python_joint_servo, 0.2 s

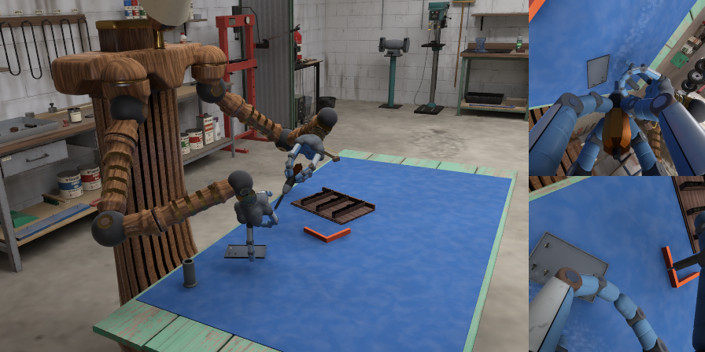R joints 67 50 -93 121 81 -82 41, 512 -86 116, -10 60 -80, 98 19 1, 0, tips 0 -10 163, 131 0 169, 0 9 162, -131 0 168. L joints 61 50 -73 117 98 -89 -148, 552 99 252, -15 -75 -65, 95 -29 12, 24, tips 0 21 179, 21 0 178, 0 -24 179, -22 0 178. Torso joints 318. Base. Camera 1338 -1448 866, -48 81 -33, 87 50 -3
right.servo_j([1.170, 0.871, -1.630, 2.115, 1.413, -1.434, 0.713])
right.gripper.move(0.000)
right.move_thumb(0.000, -0.010, 0.163)
right.move_index(0.131, 0.000, 0.169)
right.move_middle(0.000, 0.009, 0.162)
right.move_ring(-0.131, 0.000, 0.168)
left.servo_j([1.059, 0.871, -1.277, 2.038, 1.711, -1.555, -2.586])
left.gripper.move(0.024)
left.move_thumb(0.000, 0.021, 0.179)
left.move_index(0.021, 0.000, 0.178)
left.move_middle(0.000, -0.024, 0.179)
left.move_ring(-0.022, 0.000, 0.178)
torso.move(0.318)
base.move(0.000, 0.000, 0.000)

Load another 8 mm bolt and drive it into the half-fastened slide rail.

right.servo_j([1.178, 0.943, -1.684, 2.216, 1.311, -1.498, 0.770])
right.gripper.move(0.006)
right.move_thumb(0.000, -0.012, 0.163)
right.move_index(0.145, 0.000, 0.158)
right.move_middle(0.000, 0.013, 0.163)
right.move_ring(-0.146, 0.000, 0.157)
left.servo_j([1.104, 0.928, -1.265, 2.058, 1.731, -1.595, -2.360])
left.gripper.move(0.009)
left.move_thumb(0.003, -0.006, 0.163)
left.move_index(-0.008, -0.001, 0.160)
left.move_middle(-0.001, 0.016, 0.151)
left.move_ring(0.008, 0.000, 0.159)
